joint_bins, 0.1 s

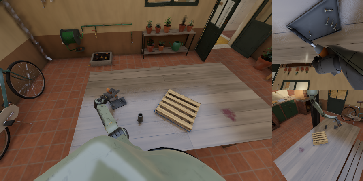R joints -84 30 54 -67 -52 -69, 365 675 105, 95 26 20, 4 50 -86, 0, tips 44 76 123, 27 49 78, 7 48 77, -13 45 71. Torso joints 629. Base. Head 50 50. Camera 80 60 845, 41 49 -77, 76 -64 0

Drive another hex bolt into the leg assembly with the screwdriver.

128 128 129 129 128 127 0 128 128 128 128 128 128 128 128 128 128 128 128 128 128 128 128 128 128
